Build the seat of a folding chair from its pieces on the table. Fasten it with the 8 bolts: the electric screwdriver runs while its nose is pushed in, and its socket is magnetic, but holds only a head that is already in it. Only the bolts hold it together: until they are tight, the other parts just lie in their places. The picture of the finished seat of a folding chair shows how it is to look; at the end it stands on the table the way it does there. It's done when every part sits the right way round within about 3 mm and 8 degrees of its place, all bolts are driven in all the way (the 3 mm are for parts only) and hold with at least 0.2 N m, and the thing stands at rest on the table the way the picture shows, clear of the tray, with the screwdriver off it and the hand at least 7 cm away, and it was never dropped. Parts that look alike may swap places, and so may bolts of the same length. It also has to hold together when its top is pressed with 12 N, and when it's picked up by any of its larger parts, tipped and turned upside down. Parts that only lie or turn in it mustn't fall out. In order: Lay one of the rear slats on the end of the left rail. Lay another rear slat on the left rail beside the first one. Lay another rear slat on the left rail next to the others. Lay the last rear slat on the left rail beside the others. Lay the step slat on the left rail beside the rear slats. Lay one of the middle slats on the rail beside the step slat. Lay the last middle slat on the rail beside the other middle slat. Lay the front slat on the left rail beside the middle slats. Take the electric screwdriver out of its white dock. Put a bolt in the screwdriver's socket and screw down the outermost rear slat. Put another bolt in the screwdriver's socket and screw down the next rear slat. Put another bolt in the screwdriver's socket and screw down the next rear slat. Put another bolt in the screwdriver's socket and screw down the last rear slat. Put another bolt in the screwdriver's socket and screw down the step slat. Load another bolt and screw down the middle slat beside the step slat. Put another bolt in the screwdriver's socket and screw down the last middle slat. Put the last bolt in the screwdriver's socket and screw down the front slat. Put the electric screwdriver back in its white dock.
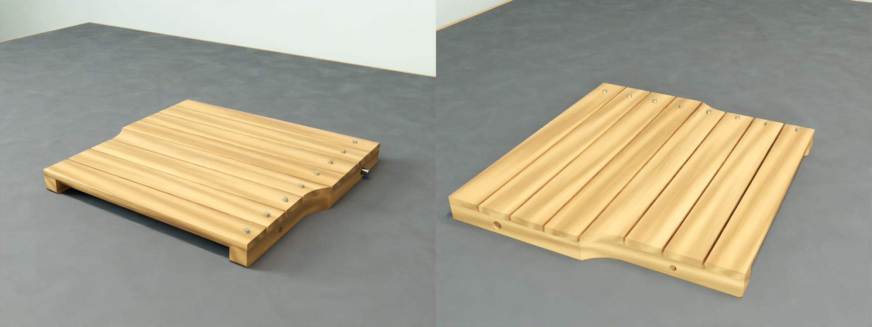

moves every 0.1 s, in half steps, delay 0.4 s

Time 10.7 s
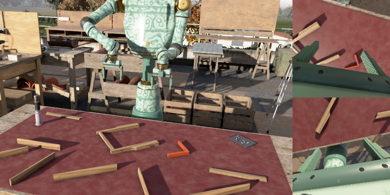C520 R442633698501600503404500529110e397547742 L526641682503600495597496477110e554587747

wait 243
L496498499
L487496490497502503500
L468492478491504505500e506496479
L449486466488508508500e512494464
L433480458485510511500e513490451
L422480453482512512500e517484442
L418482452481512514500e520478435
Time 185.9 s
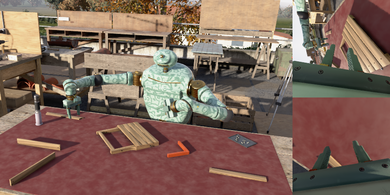C520 R374698688503600506434506425058e410648751 L520667646427550547529585456032e624665638

R442510569498474506500
R448514565498476506500
R460520551499480504500
R471524536499486504500
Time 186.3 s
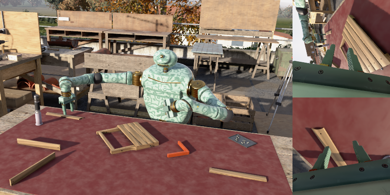C520 R362699703499600503449502414058e408648762 L520667646427550547529585456032e624665638

R484524519
R494518510
R499510504500500500500
hold
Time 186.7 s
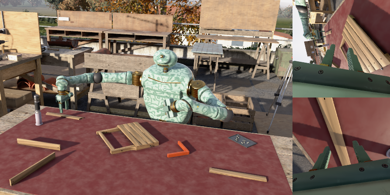C520 R353703715496600501465500406058e408649766 L520667646427550547529585455032e624665638

hold
hold
hold
hold
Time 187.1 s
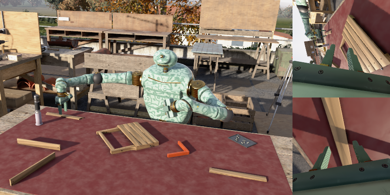C520 R351707717496600501466499406058e408650766 L520667646427550547529585456032e624665638

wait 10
R502504501
R503510499
R501516498
R501520498
R502518501
R502514501
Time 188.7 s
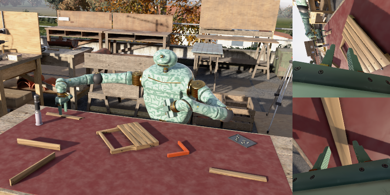C520 R351708717496600501466499406058e408651766 L520667646427550547529585456032e624665638

hold
R502502501
R502498501500500500460
R499498502500500500460
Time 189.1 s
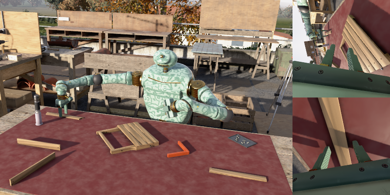C520 R351712716496600501466499406058e409652766 L520667646427550547529585456032e624665638

R499498502500500500460
R502500501500500500490
R502500501500500500490
R502500501500500500490
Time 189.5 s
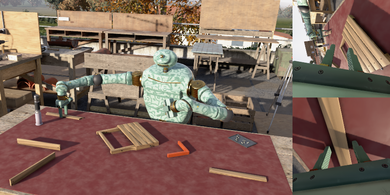C520 R351712716496600501466499406034e409653766 L520667646427550547529585456032e624665638

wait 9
R500498500
R502490501
R502480501
R504466500
R509456495500502500500
R521456485500504500500
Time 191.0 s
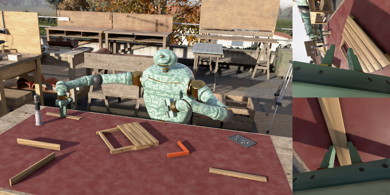C520 R352711716496600501466500406034e409652766 L520667646427550547530585456032e624665638

R539462473500508500500
R557474460501512498500
R569486452501514496500
R577494447501514496500
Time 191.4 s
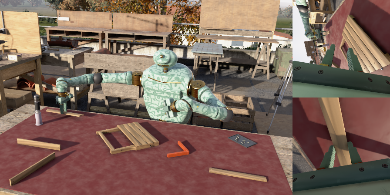C520 R354704715496600501465499406034e408649767 L520667646427550547529585456032e624665638

R583496445501516496500
R583496443501516496500
R584498441501516496500
R583498443501516498500
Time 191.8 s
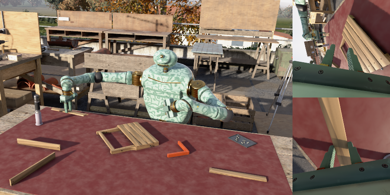C520 R370700703497600502454501411034e408649768 L520667646427550547530585456032e624665638

R585496444501516498500
R583496445501516496500
R581498444501516496500
R581498444501514498500
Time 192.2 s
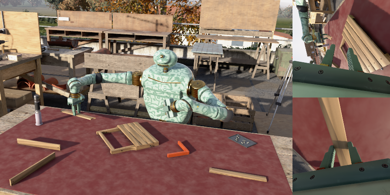C520 R385699692498600504444502417034e408650764 L520667646427550547530585456032e624665638

R582496442501514498500
R584494441501516498500
R582496442501516498500
R581498444501516496500
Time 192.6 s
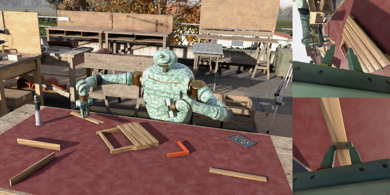C520 R405699679500600505434504425034e409652754 L520667646427550547530585455032e624665638

R581500444501516496500
R583500445501516498500
R583498445503516499500
R583496445503514499500
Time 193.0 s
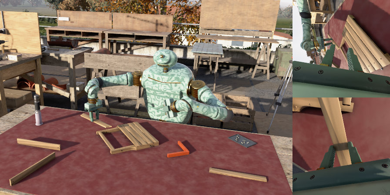C520 R423699666503600506425506434034e413654740 L520667646427550547530585455032e624665638

R579494443500514500500
R577496443500516500500
R580498442501516498500
R577498443501516498500
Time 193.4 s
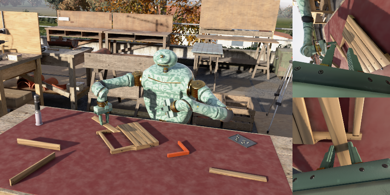C520 R439699655504600508419508443034e420655725 L520667646427550547530585455032e624665638

R571500447501514498500
R560508459500510500500
R544516470500508500500
R526522483498506499500
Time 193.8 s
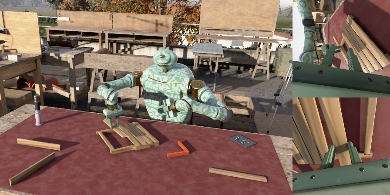C520 R458699641506599509411509455034e432656710 L520667646427550547530585456032e624665638

R511524494
R503518499
R500510500
R500504500
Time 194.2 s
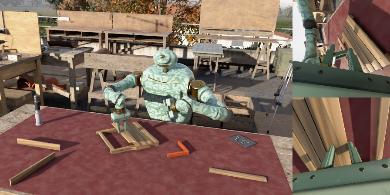C520 R466702636507599509409510460034e440658703 L520667646427550547530585456032e624665638

hold
hold
hold
hold
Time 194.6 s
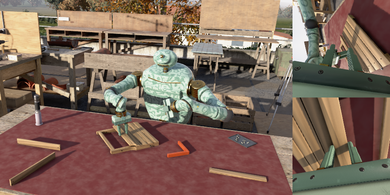C520 R466705636507599508409510460034e441660703 L520667646427550547529585456032e624665638

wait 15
R502502501
R502504501
R501506503501500498500
R499506502
R500506500
R500506500
hold
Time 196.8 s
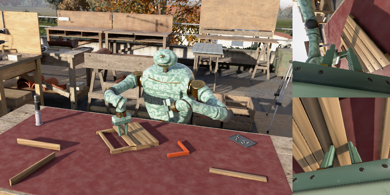C520 R467706636507599508409510460034e441660703 L520667646427550547529585456032e624665638

hold
hold
hold
hold
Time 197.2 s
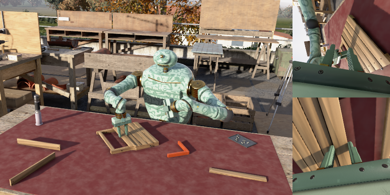C520 R466708635508599509409510460034e441661703 L520667646427550547529585456032e624665638

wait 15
R502498501
R504498501500502500500
hold
hold
hold
hold
hold
hold
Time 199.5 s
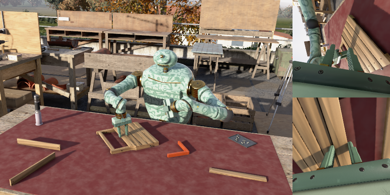C520 R467707636508599509409511460034e441661703 L520667646427550547529585456032e624665638

hold
hold
hold
hold
hold
hold
hold
hold
hold
hold
hold
R499498502
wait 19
R499498502500498500515
R499498502500498500509
hold
R502498501
hold
hold
hold
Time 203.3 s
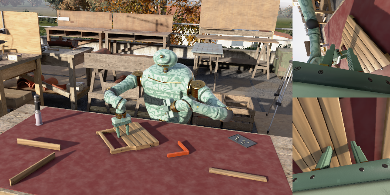C520 R466707636508599509409511460043e441661703 L520667646427550547529585456032e624665638

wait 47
R500496500 L503500499501498498526
R500488500 L510504491504496491500
R502474501 L522510479506492481500
R504458501 L535518460508486469500
R508442501499496502519 L547524448512478460500
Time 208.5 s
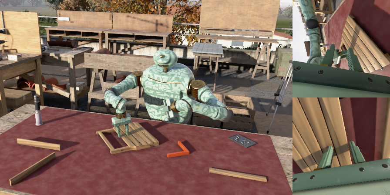C520 R467707636508599509409511460043e441661703 L520667646427550546530585456050e624665638

R515426500499490504500 L559530435514472450500
R524416499497486503500 L566532427514468445500
R530412499496482505500 L568532424512464442500
R534414501496480505500 L568532424510462444500
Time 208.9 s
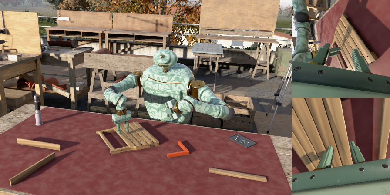C520 R467699635507599508410510459052e441655702 L527671638435562543552578467058e626660638

R539412499496478505500 L569530424507458447500
R539412499495478507500 L571530425504456448500
R536418497497480507500 L570528423501454449500
R529430497498484506500 L569526420496454451500
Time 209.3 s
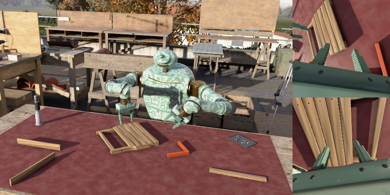C520 R474680635503600506416506447062e444642700 L541678621454581536586551492058e626652637

R520448497497488503500 L571526421493452452500
R513464501497492501500 L570528423491450453500
R506482500 L568528424488448456500
L568528424482448458500
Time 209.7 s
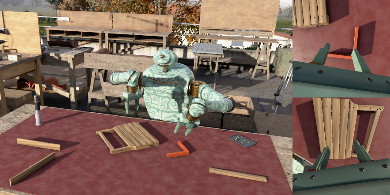C520 R482662634497600504424500435062e453628698 L556685603477594526595516525058e624646636

R500498500 L566526423479448461500
L566524421476446462500
L568524422474446464500
L565524425472450467500
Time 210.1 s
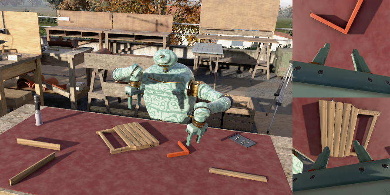C520 R484658633496600503427499432062e455625698 L571692586502599515579490560058e619644634

L557528433471456471500
L548530444473464476500
L535530460478474485500
L523528475485484490500
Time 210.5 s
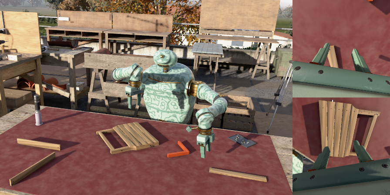C520 R484657633497600503427499432062e455624698 L586698568524597503545486588058e611644632

L510524487
L501516496
L500506500498500499500
hold
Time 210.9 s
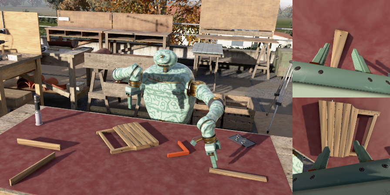C520 R484657633496600503427499432062e455624698 L595705558537593496523495597058e605648630

hold
hold
hold
L499498502
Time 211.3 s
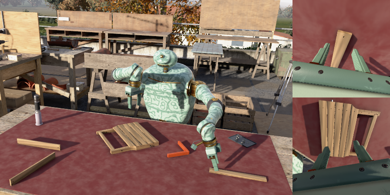C520 R484657633497600503427499432062e455624698 L595707557538592495522496597058e604649630

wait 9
L499502502
L499506502
L499512502
L499518502
L500520500
L500516500
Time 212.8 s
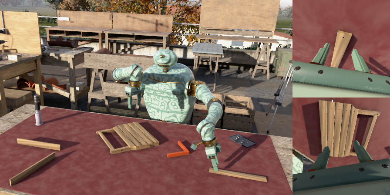C520 R484657633497600503427499432062e455624698 L595708557538592495522496597058e604649630

L499510502
hold
hold
L500498500500500500460
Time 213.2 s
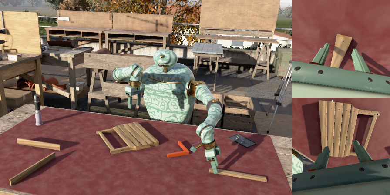C520 R484657633497600503427499432062e455624698 L595712557538592495522496597058e603651630

L500498500500500500460
L501498503500500500460
L501498503500500500490
L502498501500500500490
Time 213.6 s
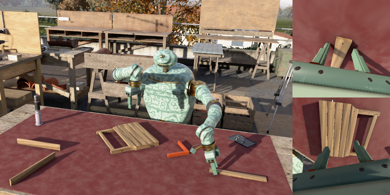C520 R484657633497600503427499432062e455624698 L595713557538592495522496597058e603652630

L500498500500500500490
hold
hold
hold
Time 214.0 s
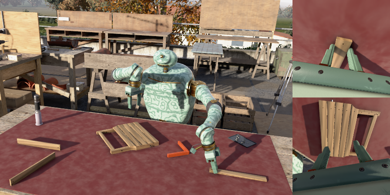C520 R484657633497600503427499432062e455624698 L595713557538592495522496597033e603652630

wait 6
L499496502
L501488503
L501476503500502500500
L496462505502504501500
L491450507504508501500
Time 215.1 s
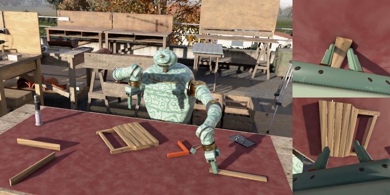C520 R484657633497600503427499432062e455624698 L594712557538592495522496597033e603652630

L482440512508520501500
L472440521514532503500
L459446531520546504500e509470504
L448452537524558505500
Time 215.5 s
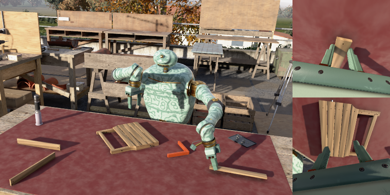C520 R484657633497600503427499432062e455624698 L594705558537593495526495596033e605648630

L443458540525564508500
L441460539525566508500
L440462541524568510500
L438466542522568509500
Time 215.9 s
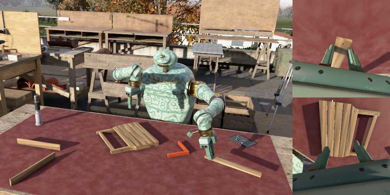C520 R484657633497600503427499432062e455624698 L583692566532595496562483577033e607642631

L436470541520568510500
L436472541519568512500
L436472541518570514500
L439474540516568513500
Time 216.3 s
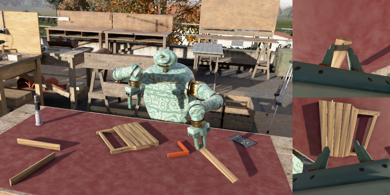C520 R484657633497600503427499432062e455624698 L572685574524597497590479538033e606639631

L440478542514568514500
L439482544511568515500
L437484544510568517500
L438482542508570516500
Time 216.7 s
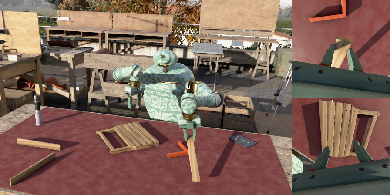C520 R484657633497600503427499432062e455624698 L559679584514599500598487485033e603638631

L440486541506568517500
L440492542505568519500
L440496542505568519500
L440500542503568520500
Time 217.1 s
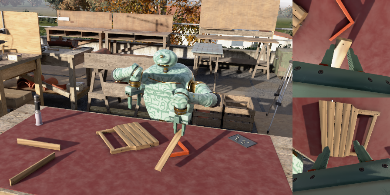C520 R484657633497600503427499432062e455624698 L545675594501600504573502431033e599639630

L440500542500568522500
L440500542499566523500
L440502542499566523500
R500504500 L440506541497566524500e469526502
